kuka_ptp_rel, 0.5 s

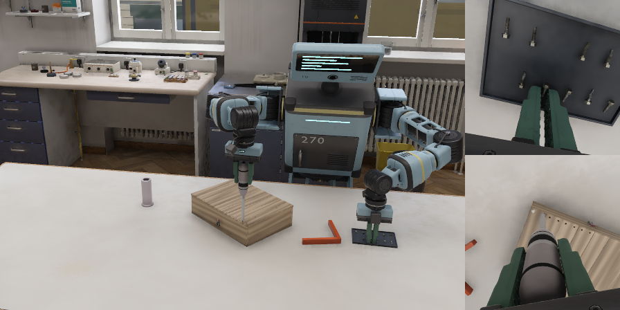R joints 136 31 -95 62 -80 99 36, 637 -266 998, -1 0 -100, -9 -100 0, 33. L joints 119 33 -103 93 -96 74 -118, 555 164 776, 6 0 -100, -1 100 0, 6. Torso joints 348. Base. Camera 2054 -68 1643, -92 -15 -37, -17 99 1

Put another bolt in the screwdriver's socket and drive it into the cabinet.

R: PTP_REL {A1 -0.91, A2 0.26, A3 -0.14, A4 0.56, A5 -0.36, A6 -0.94, A7 0.21}
R: GRIP(0.0)
L: PTP_REL {A1 -0.14, A2 -0.09, A3 -0.06, A4 -0.15, A5 -0.07, A6 -0.10, A7 -0.03}
L: GRIP(8.2)
